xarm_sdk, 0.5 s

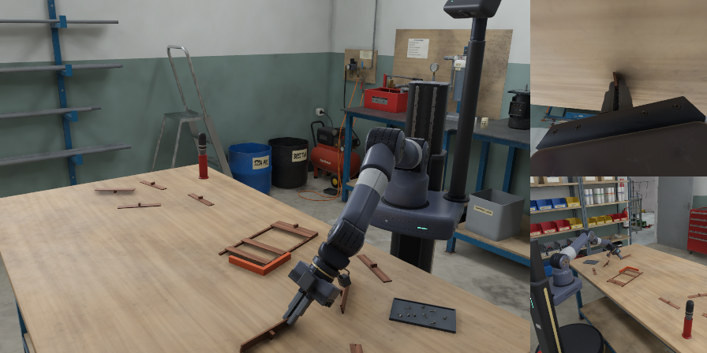R 817 -75 23, 47 -38 -79, 29 92 -27, 5. Base. Camera 1669 334 660, -83 -47 -30, -49 87 0
arm.set_servo_cartesian([817.3, -75.3, 22.8, -161.0, 33.0, 173.2])
arm.set_gripper_position(37)
base.move(0.0, 0.0, 0.0)

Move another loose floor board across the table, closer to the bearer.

arm.set_servo_cartesian([817.2, -75.5, 22.9, -161.1, 33.2, 173.1])
arm.set_gripper_position(29)
